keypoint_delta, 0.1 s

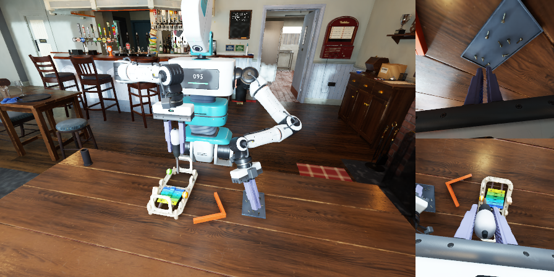R -110 353 626, 0 100 1, -98 0 20, 34. L 200 599 595, 28 87 -41, 83 0 56, 8. Base. Camera 644, 0 45 89, 100 -1 0

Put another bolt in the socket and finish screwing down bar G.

R500499500490500502510500498 L500505500504500502496500498
